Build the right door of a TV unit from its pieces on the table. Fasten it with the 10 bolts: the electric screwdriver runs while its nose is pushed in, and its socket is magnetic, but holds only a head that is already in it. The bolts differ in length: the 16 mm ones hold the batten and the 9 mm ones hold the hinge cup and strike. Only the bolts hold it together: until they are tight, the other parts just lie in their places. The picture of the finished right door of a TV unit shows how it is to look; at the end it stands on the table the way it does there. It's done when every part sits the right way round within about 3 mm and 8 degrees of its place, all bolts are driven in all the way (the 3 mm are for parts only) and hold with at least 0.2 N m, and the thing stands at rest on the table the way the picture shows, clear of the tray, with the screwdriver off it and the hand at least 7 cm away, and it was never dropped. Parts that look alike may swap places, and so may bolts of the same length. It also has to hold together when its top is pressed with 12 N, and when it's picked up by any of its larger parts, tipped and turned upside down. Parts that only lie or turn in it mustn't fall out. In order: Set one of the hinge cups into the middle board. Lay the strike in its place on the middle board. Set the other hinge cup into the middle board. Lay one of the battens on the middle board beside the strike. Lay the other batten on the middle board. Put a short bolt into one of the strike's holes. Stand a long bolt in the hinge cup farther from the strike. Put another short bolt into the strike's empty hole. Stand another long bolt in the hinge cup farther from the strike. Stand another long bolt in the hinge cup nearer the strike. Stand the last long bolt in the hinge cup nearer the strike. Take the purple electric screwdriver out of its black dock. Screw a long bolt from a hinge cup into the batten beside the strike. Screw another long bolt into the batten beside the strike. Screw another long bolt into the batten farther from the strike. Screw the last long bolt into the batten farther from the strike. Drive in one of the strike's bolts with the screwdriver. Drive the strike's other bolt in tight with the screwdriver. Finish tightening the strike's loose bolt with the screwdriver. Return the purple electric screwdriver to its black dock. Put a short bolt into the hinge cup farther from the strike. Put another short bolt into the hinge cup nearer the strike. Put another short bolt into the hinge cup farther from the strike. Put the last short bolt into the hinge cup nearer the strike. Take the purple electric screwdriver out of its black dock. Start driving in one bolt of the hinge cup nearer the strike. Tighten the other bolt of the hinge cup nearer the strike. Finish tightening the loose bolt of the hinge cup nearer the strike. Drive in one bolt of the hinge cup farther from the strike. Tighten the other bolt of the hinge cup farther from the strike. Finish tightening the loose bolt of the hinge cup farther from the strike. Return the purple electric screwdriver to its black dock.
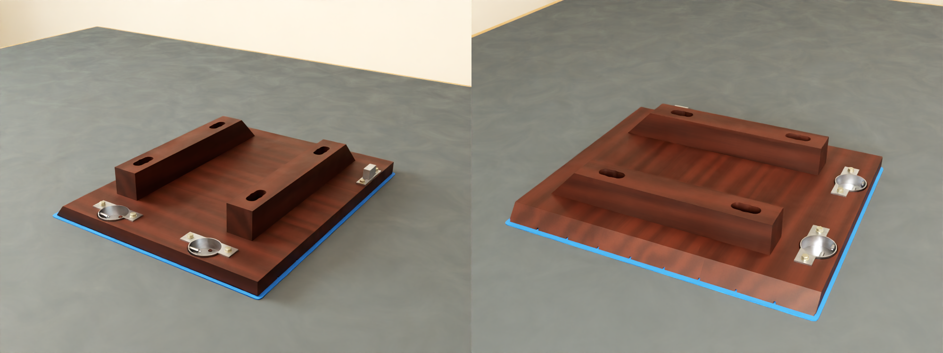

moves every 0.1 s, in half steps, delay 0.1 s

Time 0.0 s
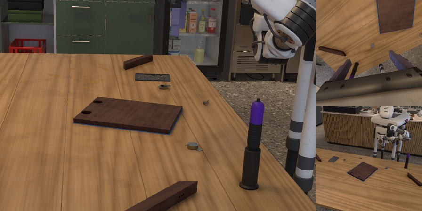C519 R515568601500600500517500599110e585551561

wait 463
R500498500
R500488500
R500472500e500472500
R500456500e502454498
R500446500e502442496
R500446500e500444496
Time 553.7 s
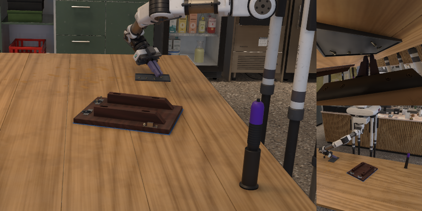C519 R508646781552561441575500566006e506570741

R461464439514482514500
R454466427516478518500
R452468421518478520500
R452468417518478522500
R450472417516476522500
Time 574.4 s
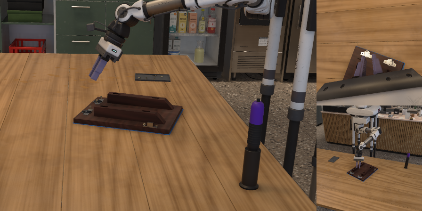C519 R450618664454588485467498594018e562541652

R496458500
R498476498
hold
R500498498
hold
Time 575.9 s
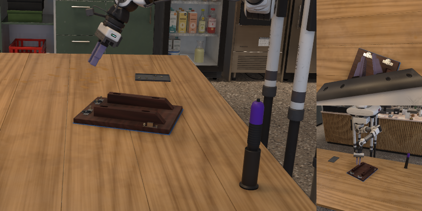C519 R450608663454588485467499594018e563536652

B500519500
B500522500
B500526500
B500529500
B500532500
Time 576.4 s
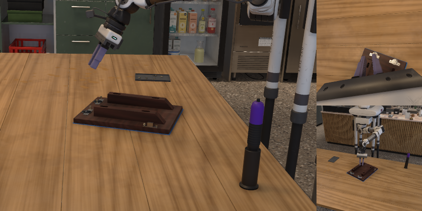C519 R451608653454588485467499594018e564536642

B500535500
B499538500
B499541500
B500542500
B500544500
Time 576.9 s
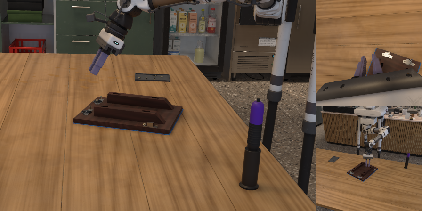C519 R454608634454588485467498594018e567536623

B500545500
B500546500
B500546500
B500546499
B500545499
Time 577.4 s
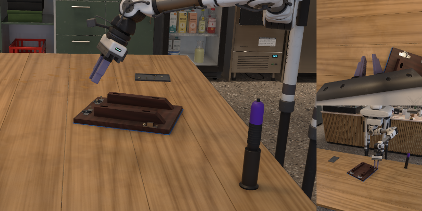C519 R457608611454588485467498594018e570536600

B500545500
B499544500
B499543500
B500541500
B500538500
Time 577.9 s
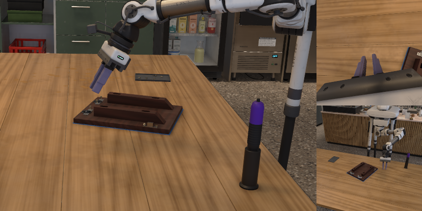C519 R461608588454588486467498594018e574536577

B500535500
B500533500
B500530500
B500527500
B500523500
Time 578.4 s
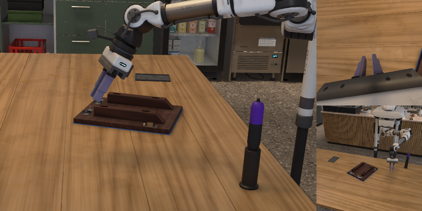C519 R463608570454588486467498594018e576536559

B500519500
B500515500
B500511500
B500507500
hold
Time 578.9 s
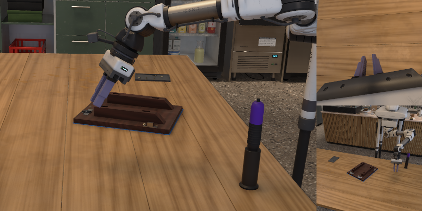C519 R464608561454588486467498594018e577536550

hold
hold
hold
hold
hold
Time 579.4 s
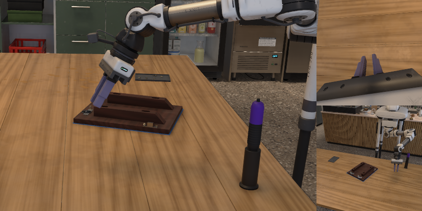C519 R464608560454588486467498594018e577536549

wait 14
R500500500500500500512
R502500510500498498500
R504502522502494496500
R509506544504486492500
R513512566506480488500
R516514584506476486500e458506519
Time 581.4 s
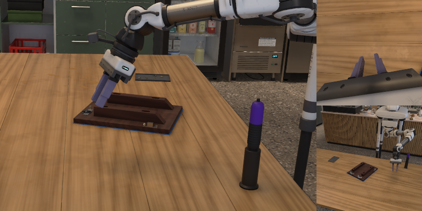C519 R465609564458589485462498593030e575535550

R514512594508474484500e450518519
R516514600510474484500
R518516600510472484500
R520520600512472484500
R518516600514472484500
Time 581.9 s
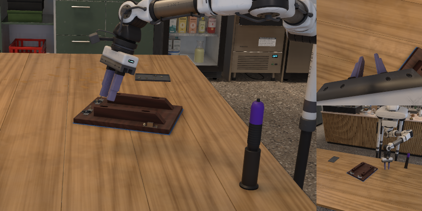C519 R470613588474595483442499581030e563536557

R520516600514472486500
R520514600514472486500
R520512600514472488500
R514510598516472488500
R516512598516472488500
